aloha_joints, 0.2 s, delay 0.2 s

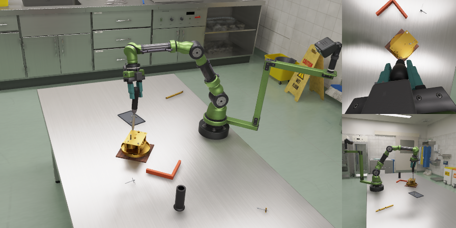R joints 55 25 -4 71 -15 110 -159, 299 -342 277, 23 24 -94, 88 -46 10, 36. Camera 1715 333 1079, -82 -28 -50, -36 93 7
[0.960, 0.438, -0.074, 1.232, -0.254, 1.913, -2.768, 0.39]

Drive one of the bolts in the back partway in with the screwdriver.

[0.958, 0.423, -0.093, 1.257, -0.228, 1.896, -2.784, 0.00]
